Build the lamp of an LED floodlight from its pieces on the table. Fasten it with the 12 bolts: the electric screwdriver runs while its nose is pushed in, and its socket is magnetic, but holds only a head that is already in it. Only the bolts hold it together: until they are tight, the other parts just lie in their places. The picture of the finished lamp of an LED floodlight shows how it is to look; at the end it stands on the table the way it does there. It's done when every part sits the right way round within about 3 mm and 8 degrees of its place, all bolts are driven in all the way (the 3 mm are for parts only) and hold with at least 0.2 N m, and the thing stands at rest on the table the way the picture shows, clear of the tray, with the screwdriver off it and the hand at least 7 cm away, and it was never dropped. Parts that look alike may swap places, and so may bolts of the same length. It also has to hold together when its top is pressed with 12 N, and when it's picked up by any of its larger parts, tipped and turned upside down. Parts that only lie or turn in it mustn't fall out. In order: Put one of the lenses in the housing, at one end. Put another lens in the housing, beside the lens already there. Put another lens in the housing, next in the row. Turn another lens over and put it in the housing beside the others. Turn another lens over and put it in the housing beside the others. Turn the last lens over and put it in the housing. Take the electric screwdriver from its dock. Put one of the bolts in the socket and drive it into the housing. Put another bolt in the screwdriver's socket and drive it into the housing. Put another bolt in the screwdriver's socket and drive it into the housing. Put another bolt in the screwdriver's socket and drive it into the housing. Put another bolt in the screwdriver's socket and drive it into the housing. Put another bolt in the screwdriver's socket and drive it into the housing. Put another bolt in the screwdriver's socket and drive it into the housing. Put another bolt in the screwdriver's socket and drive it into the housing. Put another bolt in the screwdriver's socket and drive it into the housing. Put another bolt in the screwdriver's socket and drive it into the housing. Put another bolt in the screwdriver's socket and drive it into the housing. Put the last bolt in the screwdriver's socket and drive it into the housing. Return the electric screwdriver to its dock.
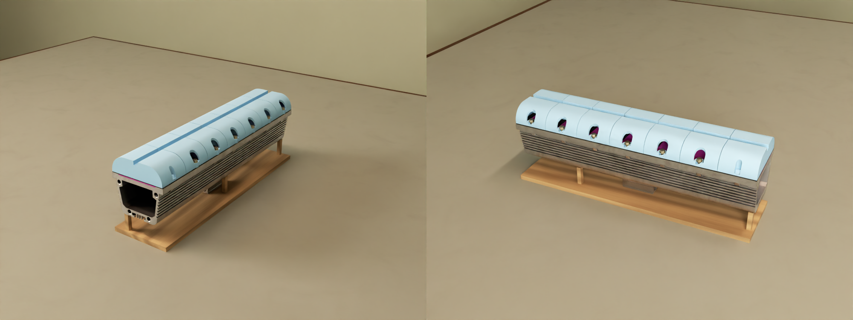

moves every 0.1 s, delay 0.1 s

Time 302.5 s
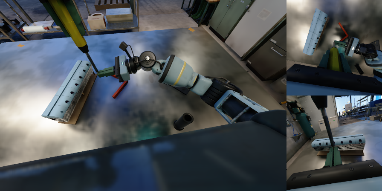C559 R453578322403517484484500599002e575580297 L452538323501600499599499516029e401505269

R500499500500500501500 L500504500
L500504500
L500504500
L500504500
L500505500
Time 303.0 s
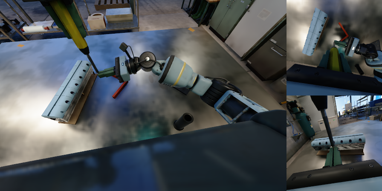C559 R453579322403517484484500599002e575580297 L452540323501600500599499516029e401505269

hold
L500504501
hold
hold
R500498499 L500500500
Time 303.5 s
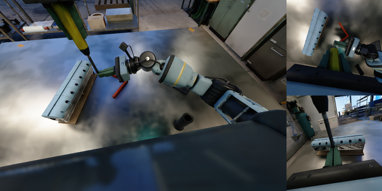C559 R453579322403517484484500599002e575580297 L452540323501600499599499516029e401506269

L500498500
L500498500
hold
hold
hold
hold
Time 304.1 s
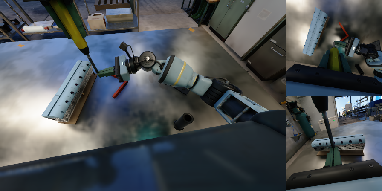C559 R453579322403516484484500599001e575580297 L452539323501600499599499516029e401505270

hold
hold
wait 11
R500500500500500500514
R500500500500500500509
hold
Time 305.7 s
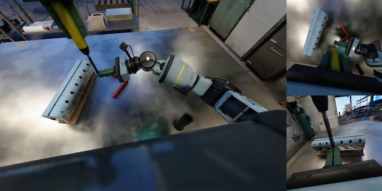C559 R453579322403516484484500599002e575580297 L452540323501600499599499516029e401505270

hold
hold
R503500500 L499498500
R507500501 L497497500
R515501503499500497500 L493496502
R525502505498501494500 L487496505
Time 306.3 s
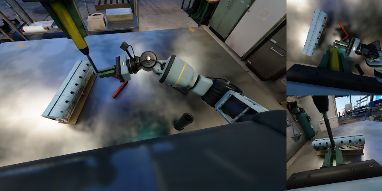C559 R454579322403516484484500599010e576580297 L452539323501600499599499516029e400506269

R535506507497502488500 L480498511
R542511508495503483500 L474500517
R547513510494503480500 L469500523e500502501
R551515510494504478500 L466500527
R553516511494505477500 L464500528
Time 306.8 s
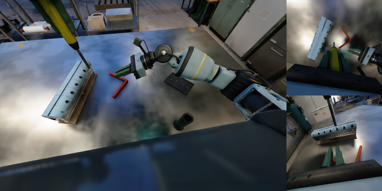C559 R474583326409539486489511599010e592569298 L440539331501600499599499516029e399507269

R554517512494506477500 L464503528
R554515513495506477500e523471498 L466505527
R555513513496507477500 L470507526
R555512512496508477500 L475506521
R554513510497508477500 L481505516
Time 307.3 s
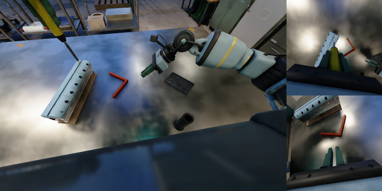C559 R504591332431572490509522597010e607553297 L421541346502600499599498516029e405510274

R554514509498509477500 L488505510
R554514509498510477500 L495503505
R554514510499510477500e508485496 L499501501
R553513511500510477500 L500500500
R550513511501510479500
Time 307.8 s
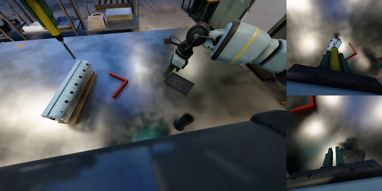C559 R534598337466594496535517592010e614545293 L415544351501600500599499516029e410512277

R547515510501509480500
R538515508501507484500
R527513505501505489500
R516511503500503493500
R507507502
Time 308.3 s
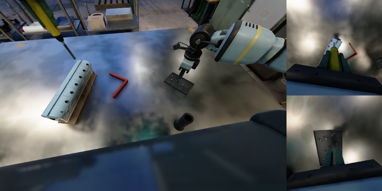C559 R556606342497600500552502585010e616543292 L415544351501600500599499516029e410512277

R501503501
hold
hold
hold
hold
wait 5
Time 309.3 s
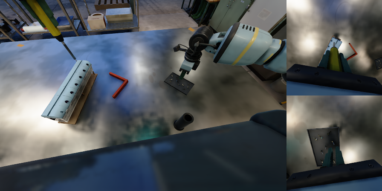C559 R558607342500600499553501585010e615543292 L415544351501600500599499516029e410512277

hold
hold
hold
hold
hold
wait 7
